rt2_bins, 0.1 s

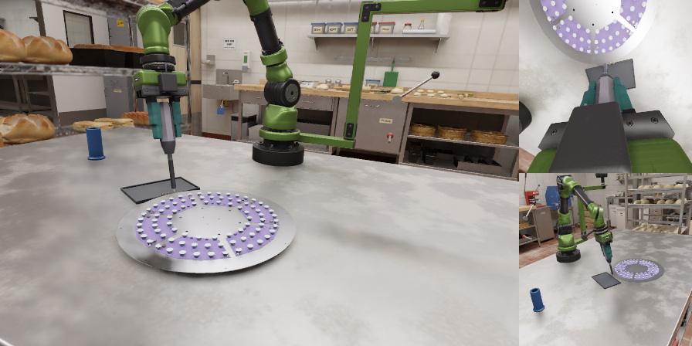R 414 -110 138, 10 18 -98, 88 -47 0, 30. Camera 933 319 263, -88 -36 -30, -39 92 5

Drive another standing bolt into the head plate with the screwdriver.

0 129 130 131 128 128 128 253
